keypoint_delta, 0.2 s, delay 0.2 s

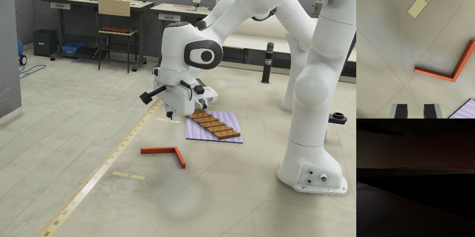R 156 659 1813, 46 35 -82, 87 0 49, 6. L 15 500 1276, 0 100 0, -49 0 87, 17. Camera 701, 3 37 93, 100 -7 0

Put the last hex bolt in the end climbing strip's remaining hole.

R500502500505499503495499497 L500500500500500500500500500
